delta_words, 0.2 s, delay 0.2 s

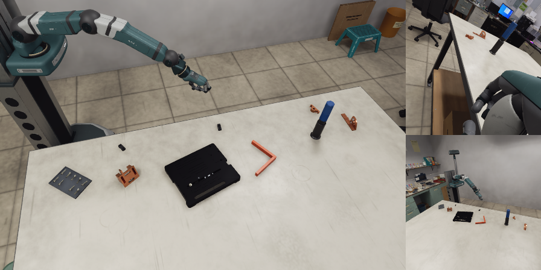R -5 958 1091, 12 98 13, 93 -7 -35, 7, tips 18 31 107, 18 63 108, 6 44 74. Base. Camera 1047, 0 76 65, 100 0 0

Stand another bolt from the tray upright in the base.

R left 6 near 40 cw 2 open 1t500500500i500500500m500500500 B500500499
